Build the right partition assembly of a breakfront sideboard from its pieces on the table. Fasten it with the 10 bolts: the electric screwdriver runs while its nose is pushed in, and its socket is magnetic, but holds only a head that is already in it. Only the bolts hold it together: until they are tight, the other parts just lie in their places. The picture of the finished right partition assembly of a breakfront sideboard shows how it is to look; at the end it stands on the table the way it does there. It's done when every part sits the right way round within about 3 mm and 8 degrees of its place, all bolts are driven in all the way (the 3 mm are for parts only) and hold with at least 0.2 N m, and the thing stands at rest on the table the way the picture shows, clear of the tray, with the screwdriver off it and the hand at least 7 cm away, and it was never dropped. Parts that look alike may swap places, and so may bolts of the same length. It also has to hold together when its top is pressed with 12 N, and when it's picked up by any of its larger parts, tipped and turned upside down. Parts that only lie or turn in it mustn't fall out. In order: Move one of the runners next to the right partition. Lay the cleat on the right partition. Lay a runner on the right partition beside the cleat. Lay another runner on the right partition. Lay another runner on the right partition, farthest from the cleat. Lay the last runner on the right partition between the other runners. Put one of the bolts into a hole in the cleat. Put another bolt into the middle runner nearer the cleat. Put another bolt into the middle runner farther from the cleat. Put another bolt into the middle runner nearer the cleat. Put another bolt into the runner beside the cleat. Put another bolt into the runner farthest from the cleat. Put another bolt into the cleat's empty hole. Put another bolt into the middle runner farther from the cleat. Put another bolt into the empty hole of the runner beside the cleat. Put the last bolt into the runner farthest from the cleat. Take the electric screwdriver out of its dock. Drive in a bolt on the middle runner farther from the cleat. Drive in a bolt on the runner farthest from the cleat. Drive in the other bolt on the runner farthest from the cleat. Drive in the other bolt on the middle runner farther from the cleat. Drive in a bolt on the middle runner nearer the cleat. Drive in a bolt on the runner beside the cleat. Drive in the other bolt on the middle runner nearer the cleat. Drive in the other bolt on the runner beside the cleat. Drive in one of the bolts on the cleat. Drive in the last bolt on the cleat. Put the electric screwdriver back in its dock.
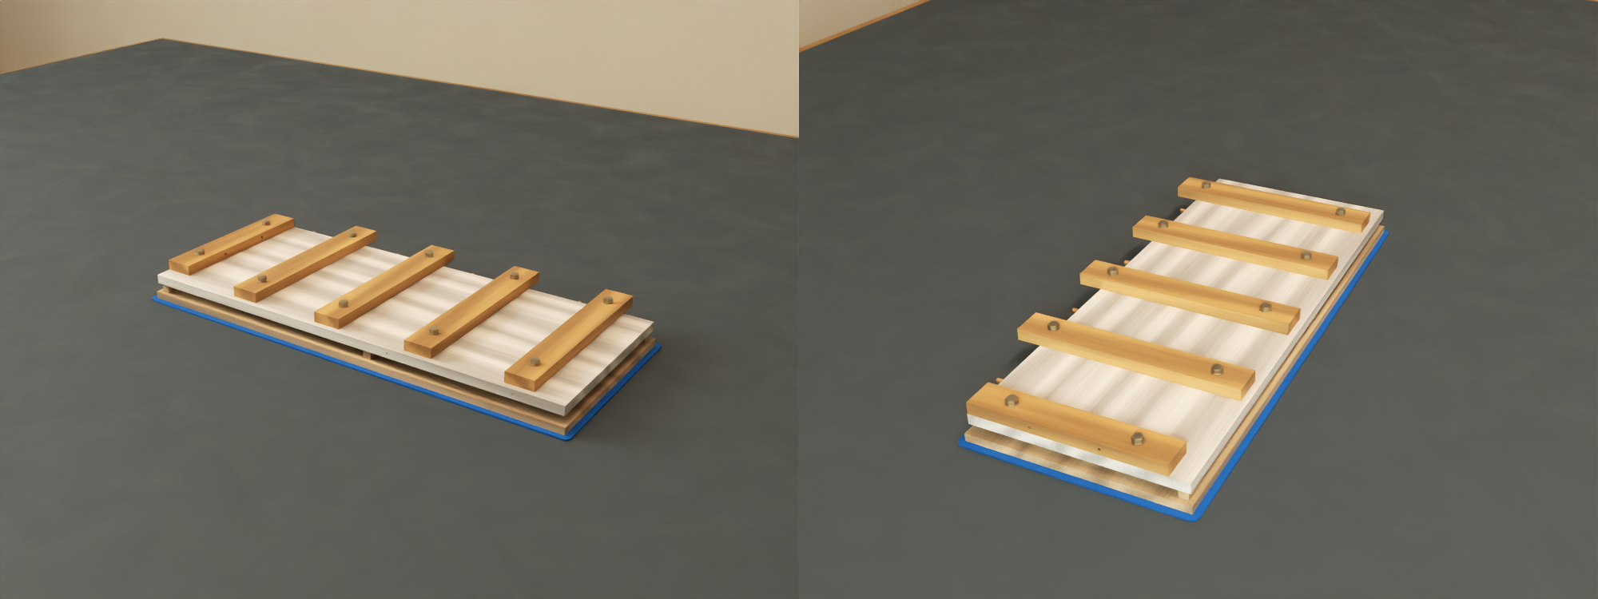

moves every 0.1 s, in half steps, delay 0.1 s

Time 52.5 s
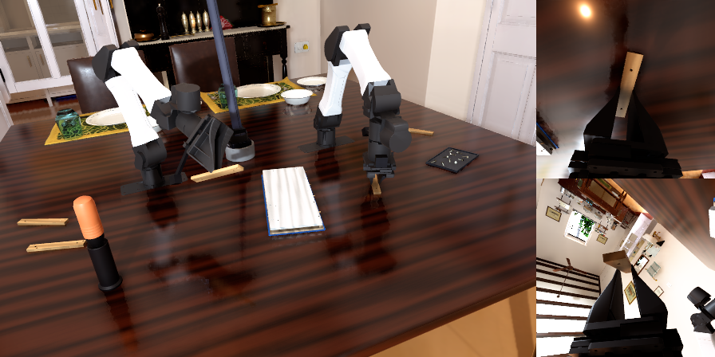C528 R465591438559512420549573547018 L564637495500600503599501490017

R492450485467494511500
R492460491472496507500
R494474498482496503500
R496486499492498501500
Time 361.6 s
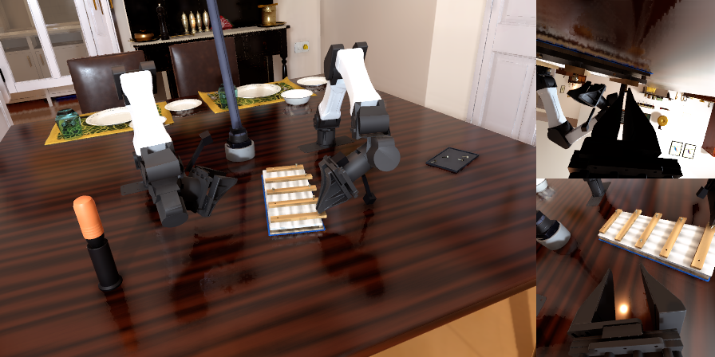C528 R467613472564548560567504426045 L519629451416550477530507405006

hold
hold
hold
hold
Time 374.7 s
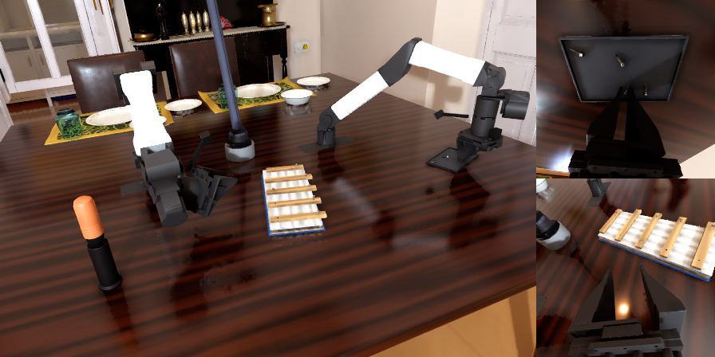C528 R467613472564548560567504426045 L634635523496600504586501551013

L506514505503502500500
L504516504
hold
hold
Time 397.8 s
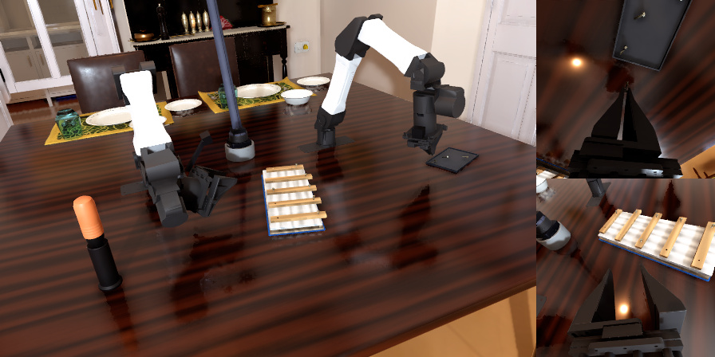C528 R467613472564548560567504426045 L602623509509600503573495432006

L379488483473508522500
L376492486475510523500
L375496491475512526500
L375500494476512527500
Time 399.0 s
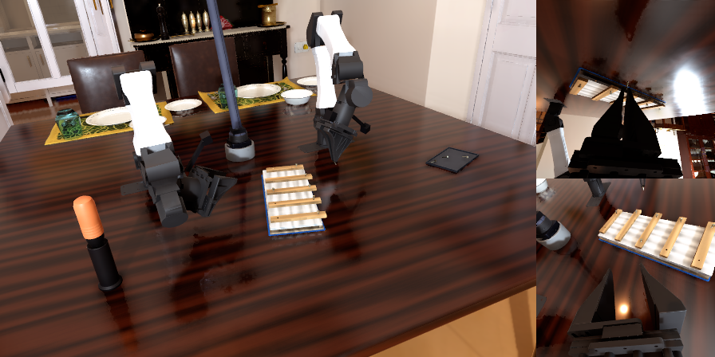C528 R467613472564548560567504426045 L531624508449582472550501414006

L378496520494530537500
L384496520498530536500
L392496522499530534500
L405500526503530532500
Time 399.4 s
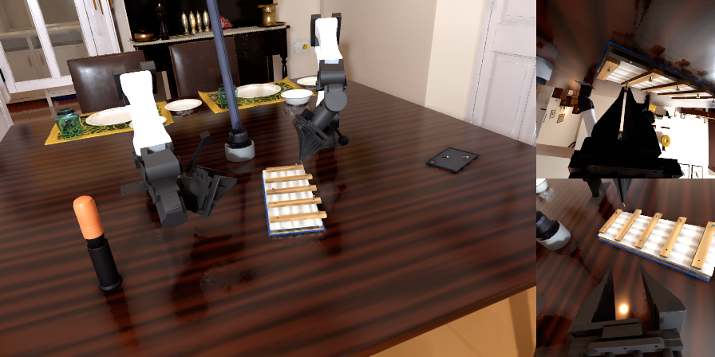C528 R467613472564548560567504426045 L508623512427565481531507405006

L421504526504526525500
L436512524506520521500
L455520521504514514500
L477526514503508508500
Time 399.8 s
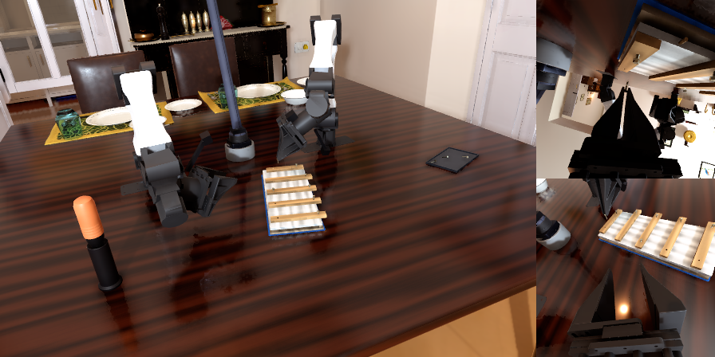C528 R467613472564548560567504426045 L494623516415553495514511402006

L489522509
hold
hold
L495504506
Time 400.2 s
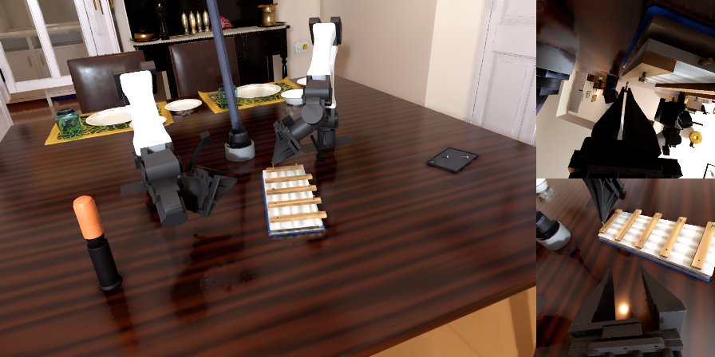C528 R467613472564548560567504426045 L493626516414552496512511401006

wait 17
L496504504
L497506503499504501500
L497506500496506502500
L496508502496508502500
L495508503
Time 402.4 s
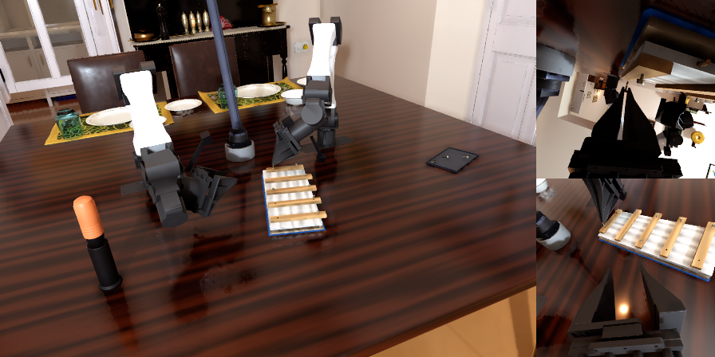C528 R467613472564548560567504426045 L493627516414552497510510401006

L497508503501504501500
L497506503
hold
L496502502
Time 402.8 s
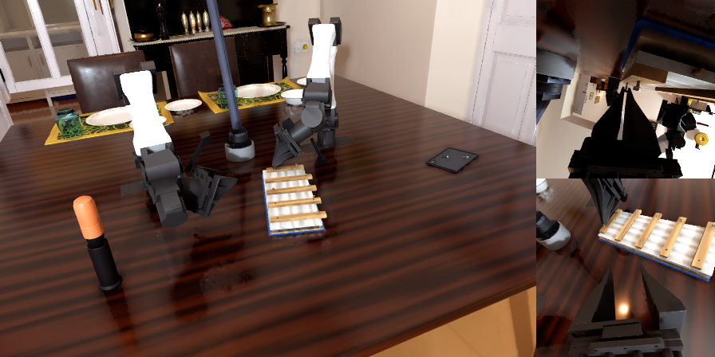C528 R467613472564548560567504426045 L493628516415552498508510401006

hold
hold
hold
hold
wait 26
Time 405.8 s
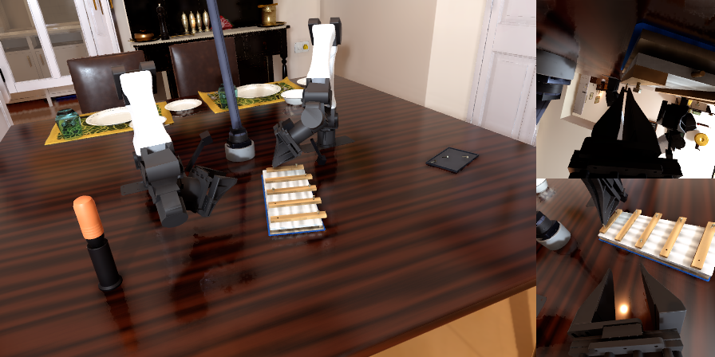C528 R467613472564548560567504426045 L493628516415552498508510401006

hold
hold
hold
hold
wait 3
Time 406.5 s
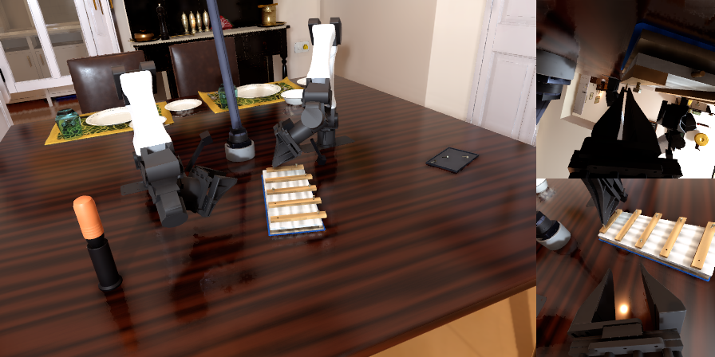C528 R467613472564548560567504426045 L493628516415552498508510401006

hold
hold
hold
hold
hold
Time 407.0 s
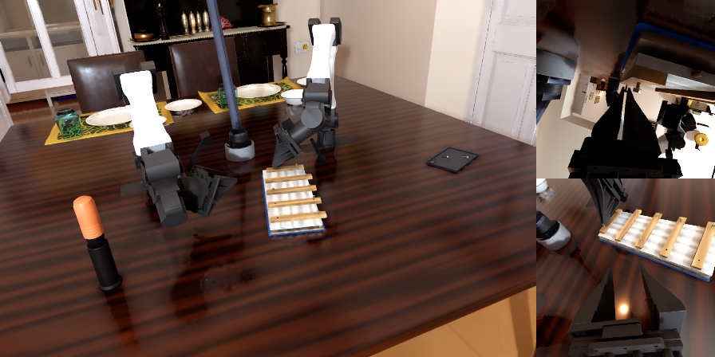C528 R467613472564548560567504426045 L493628516415552498508510401006

hold
hold
hold
hold
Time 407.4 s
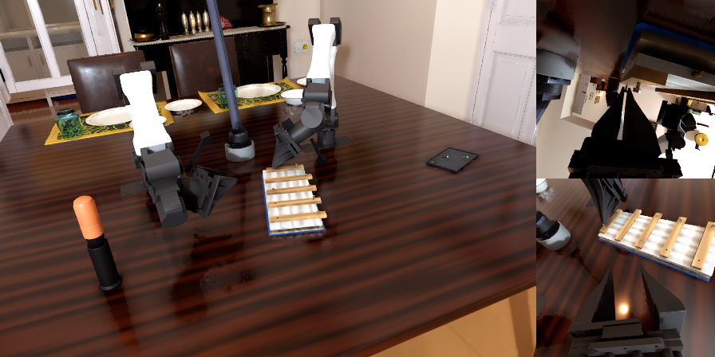C528 R467613472564548560567504426045 L493628516415552498508510401006

hold
hold
hold
hold
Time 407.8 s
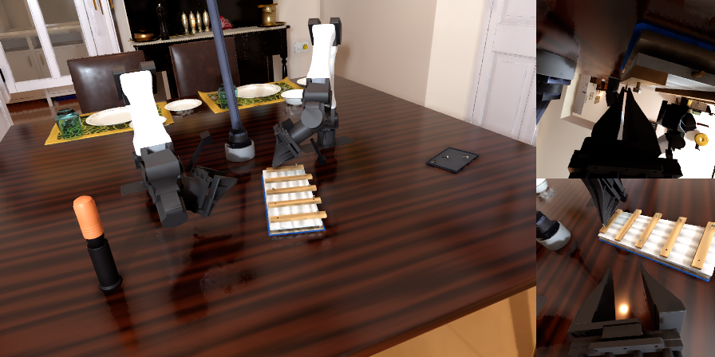C528 R467613472564548560567504426045 L493628516415552498508510401006

hold
hold
hold
hold
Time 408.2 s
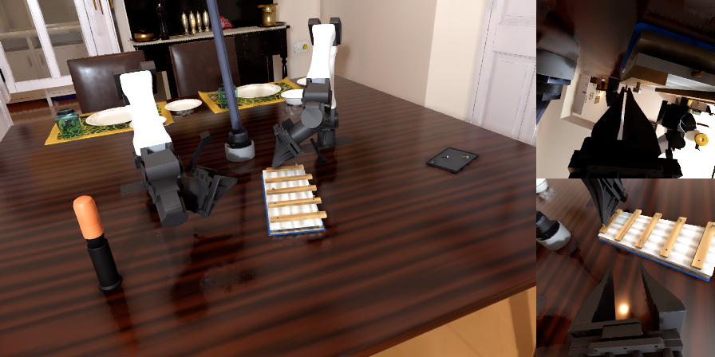C528 R467613472564548560567504426045 L493628516415552498508510401006

L499500499500502503500
L500502497500502506500
hold
L500500497500502506515
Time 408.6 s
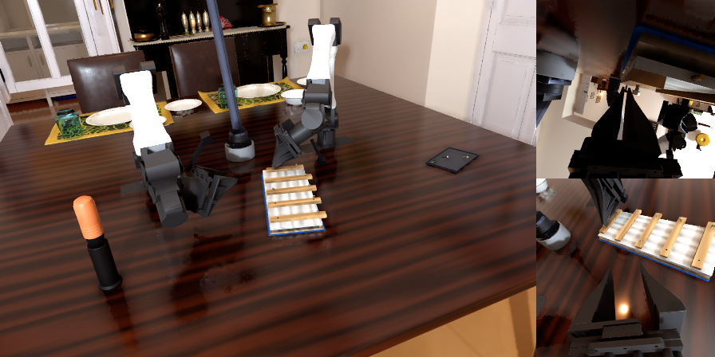C528 R467613472564548560567504426045 L493629516414551499508510401006

L500500500500502506508
hold
hold
L500498500
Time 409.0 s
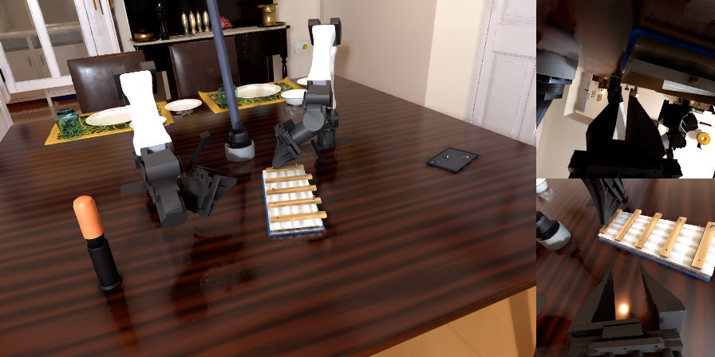C528 R467613472564548560567504426045 L493629516413550499507510401014

L500482497499498499500
L501462496497496497500
L509446484498492493500
L521446470501486490500
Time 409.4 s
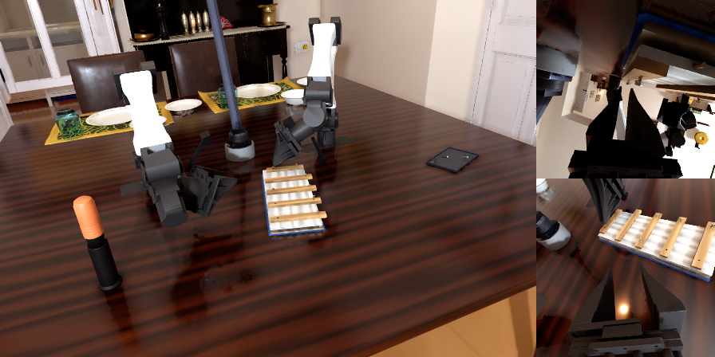C528 R467613472564548560567504426045 L494624516414552497510510401014

L537466452509478487500
L558488437515468484500
L576500423519460482500
L587502422519456482503
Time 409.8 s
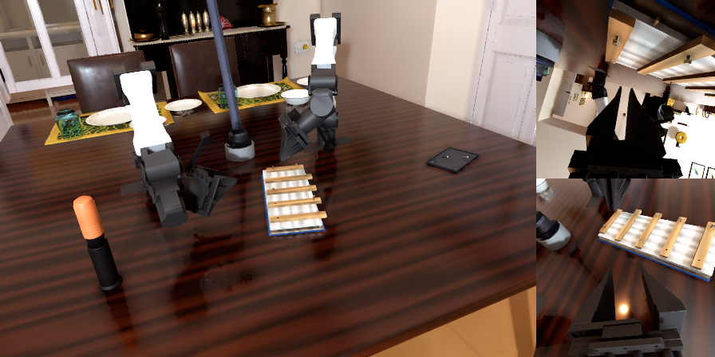C528 R467613472564548560567504426045 L503620504421560486529516406014

L596502427519456482500
L604502434522456482496
L607504442523456483500
L609504449522456484500
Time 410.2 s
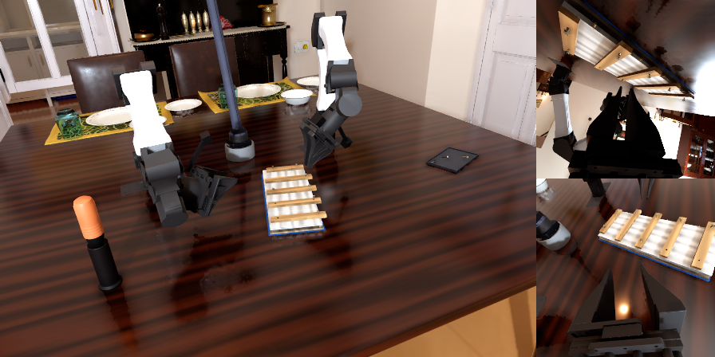C528 R467613472564548560567504426045 L522620491435571473556521420013

L613506456520456486500
L615508463520456486500
L619508474520456486500
L619506483522456487500
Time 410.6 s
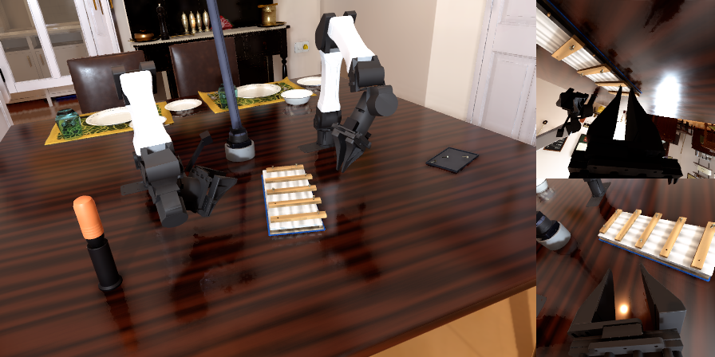C528 R467613472564548560567504426045 L544621483451580465579523443013

L621506490522458490500
L623508497522458490500
L622510507522458490500
L621510514522456490500
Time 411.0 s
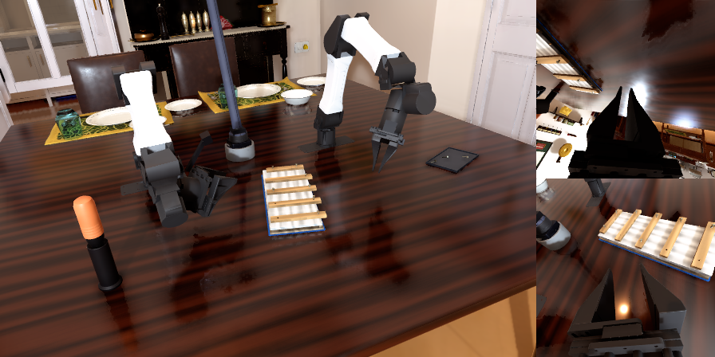C528 R467613472564548560567504426045 L567621482466587464592523469013

L620510521522456490500
L619510528522458493500
L617512537522458493500
L613514544522458493500
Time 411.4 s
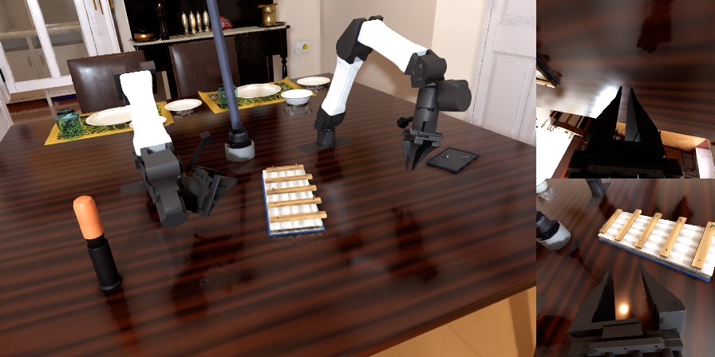C528 R467613472564548560567504426045 L589623486481593468598520499013

L610514554522458493500
L607514560522460496500
L603514567522460496500
L599514572522460496500
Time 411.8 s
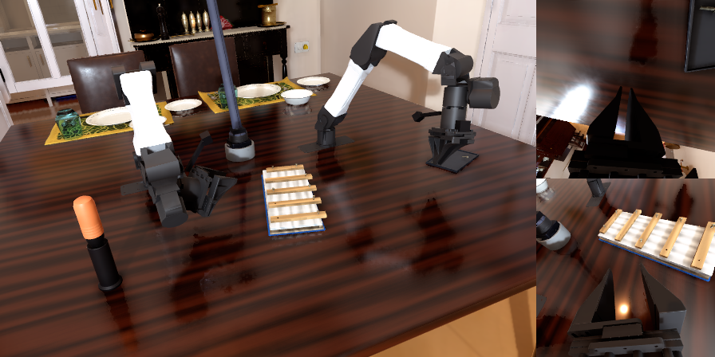C528 R467613472564548560567504426045 L610624497492597477595514527013

L593514579521458497500
L589516581521460497500
L580518584521462497500
L573518583521464497500
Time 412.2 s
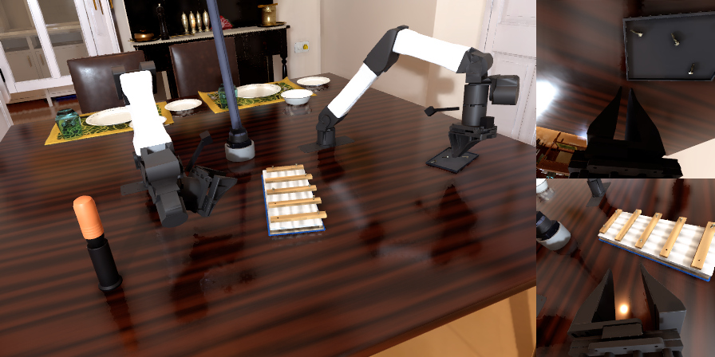C528 R467613472564548560567504426045 L627626511500599489585506552013

L562514581520466499500
L553514576517470499500
L539522564514476502500
L527530551513482506500
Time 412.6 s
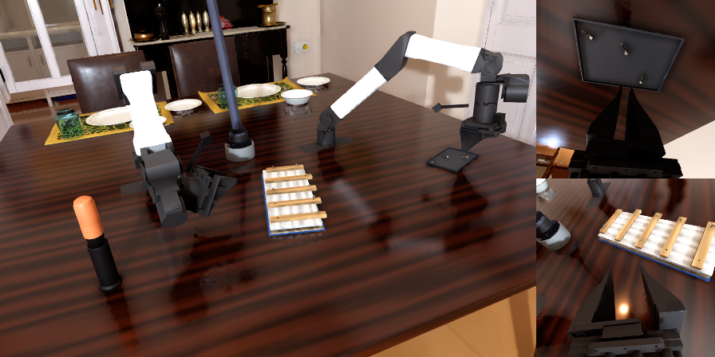C528 R467613472564548560567504426045 L638628525502600499574499567013

L516534533510488509500
L507534519509492508500
L501524511506496505500
L501514508
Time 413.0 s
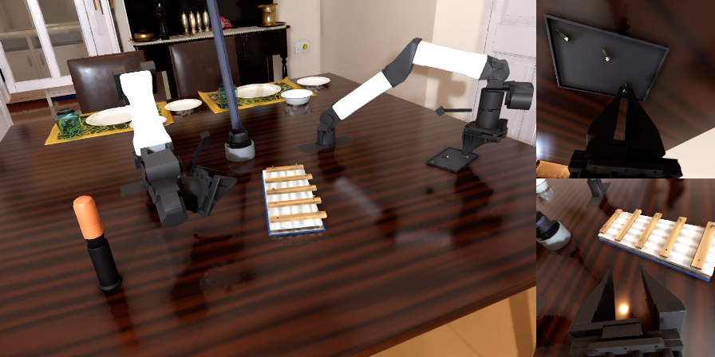C528 R467613472564548560567504426045 L639633528498600503571499571013

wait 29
L500514506
L502520504506496502500
L502524504506494502500
L503526505506492502500
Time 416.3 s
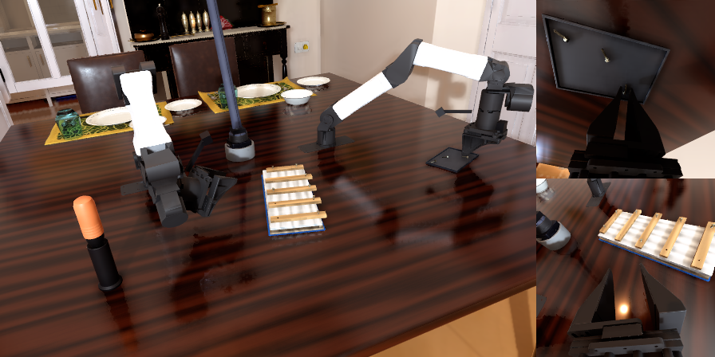C528 R467613472564548560567504426045 L639634528498600504570499571013

L502520504
L501518501
hold
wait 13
L503518503503498503487
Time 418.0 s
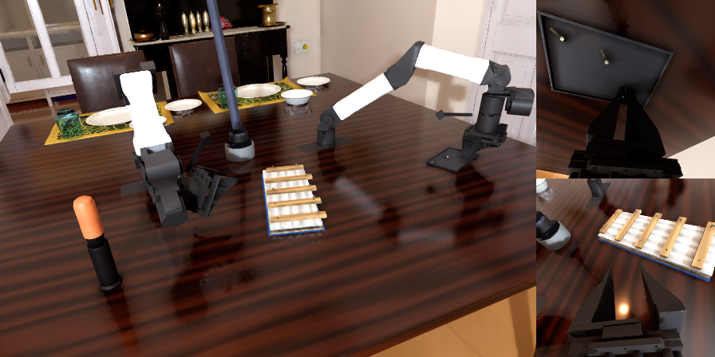C528 R467613472564548560567504426045 L639636528497600505569499573013

hold
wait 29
L500516503
L500494497500504500500
L501468493497508497500
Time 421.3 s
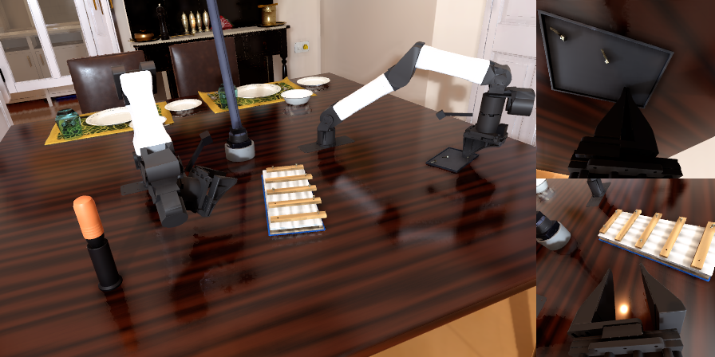C528 R467613472564548560567504426045 L639635528496600504569499573001

L501464493494518498500
L500474494496528496500
L500478500498538496500
L499476504500544494500
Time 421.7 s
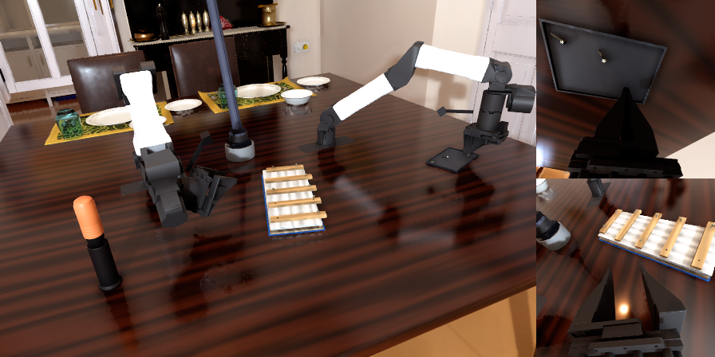C528 R467613472564548560567504426045 L639633528496600504578500563001

L502476504500552494500
L500480506498558496500
L502486504499560499500
L499488504500560497500
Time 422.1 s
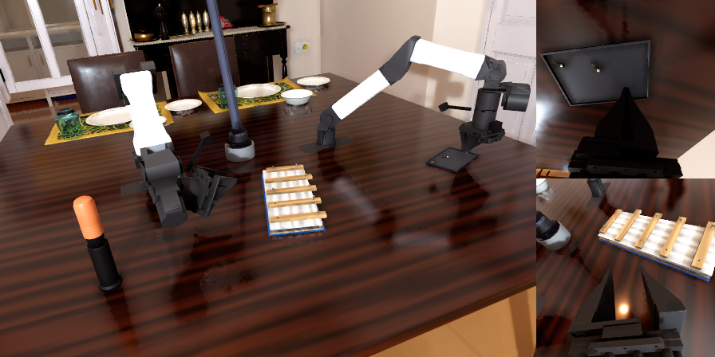C528 R467613472564548560567504426045 L639631529498600504595500532001

L499490501500558497500
L497488500500554497500
L500486497500550497500
L500486497500544497500
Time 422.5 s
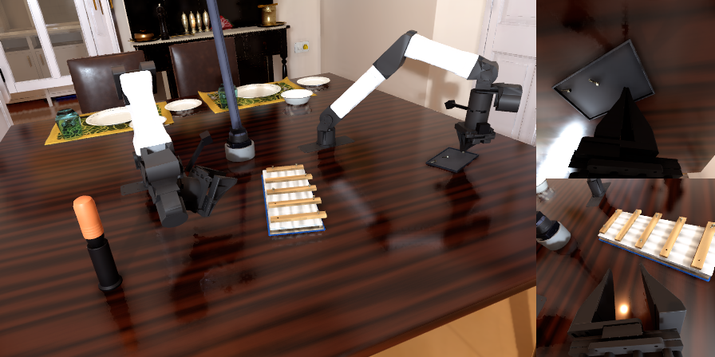C528 R467613472564548560567504426045 L638632530498600505600502496001

L500490497498538496500
L500492497498532496500
L500498497500524497500
L501504496501514496500
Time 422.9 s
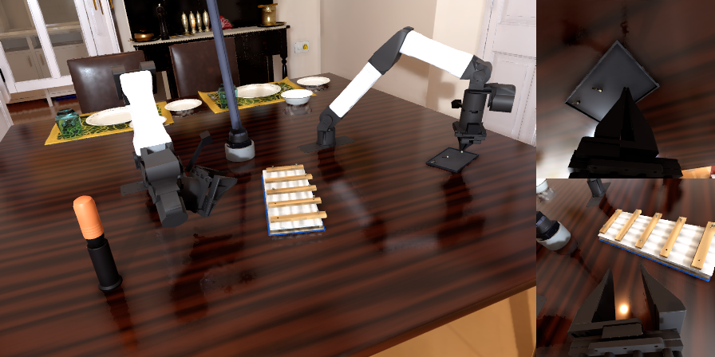C528 R467613472564548560567504426045 L637632530499600505596503473001

L503502497500508494500
hold
hold
hold
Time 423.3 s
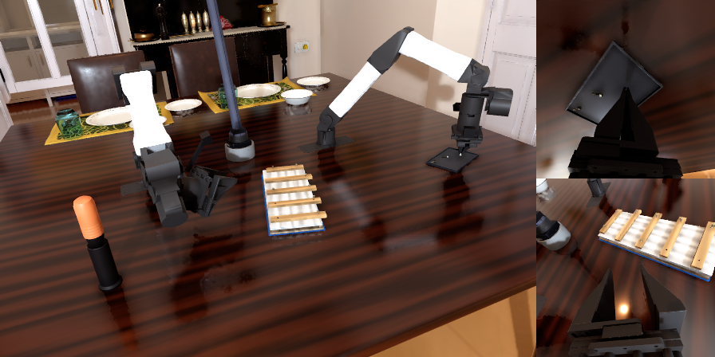C528 R467613472564548560567504426045 L637635530499600505595503469001

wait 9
L504490496
L504498498500504497500
L503506500499506499500
L503510500
L503510497500506500500
hold
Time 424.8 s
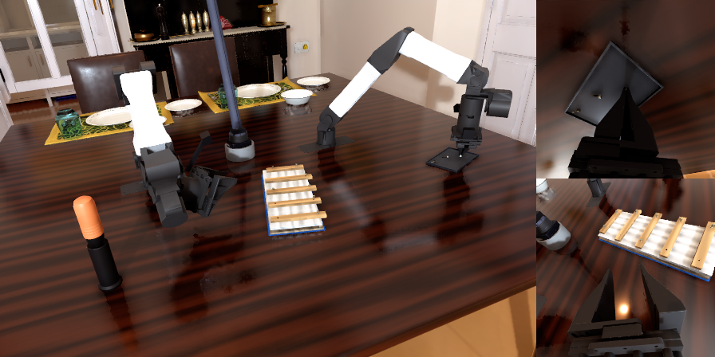C528 R467613472564548560567504426045 L637636530499600505594503467001

L504504498499504499500
hold
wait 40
L503502500
L503498500500500500514
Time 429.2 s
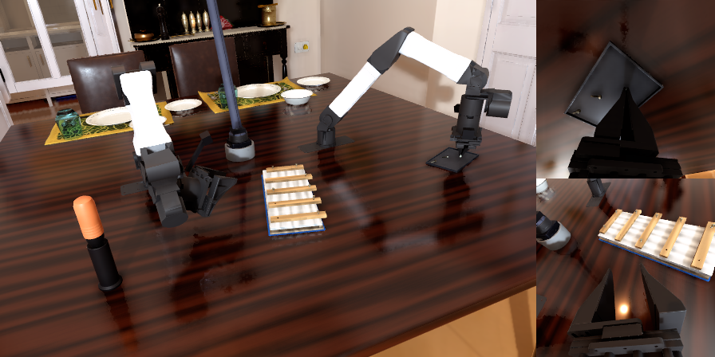C528 R467613472564548560567504426045 L637636531499600505594503466001

L501498499500500500512
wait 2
L503496497499500499500
L501480493497500497500
L499466492
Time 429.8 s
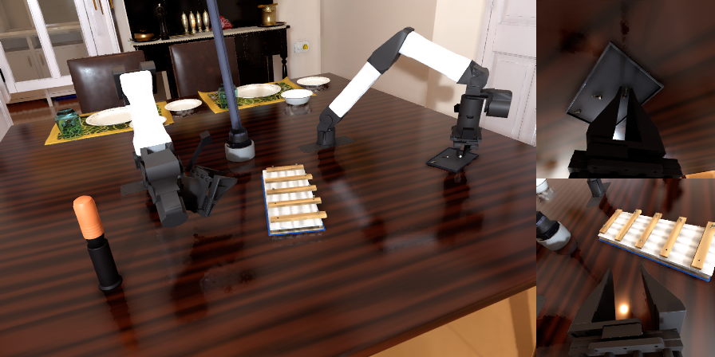C528 R467613472564548560567504426045 L637636530498600505594503466013

L500464497507498498500
L501470499517496496500
L503480497528496493500
L498492496535498491500
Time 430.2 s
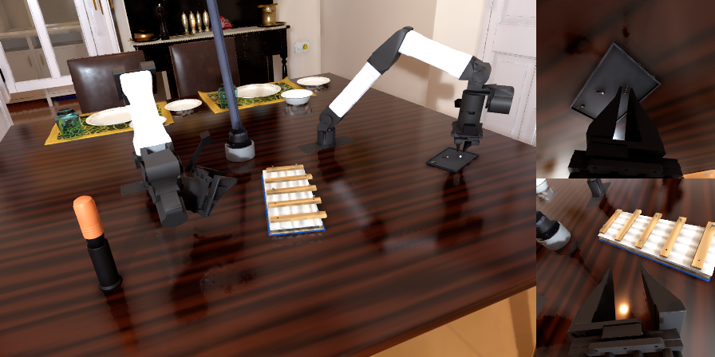C528 R467613472564548560567504426045 L637630530500599512595504468013

L497500495538498491500
L497502495536498489500
L500514494529498488500
L498526496521500492500
